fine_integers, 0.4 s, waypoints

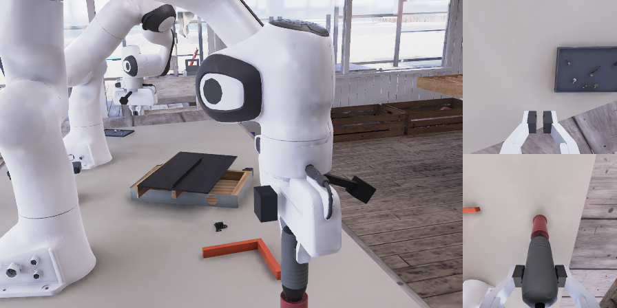R 443 -705 191, 0 0 -100, 0 -100 0, 38. L 231 706 94, -1 -4 -100, -87 50 -1, 8. Camera 260 -1189 486, 19 93 -31, 98 -21 -4
44261,-70535,19113,-31382,-55,22,3768,23113,70607,9403,15549,-26952,476,800

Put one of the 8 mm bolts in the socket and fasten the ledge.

44248,-70546,19124,-31393,-59,30,0,11885,74219,8591,21844,-22540,-47,900
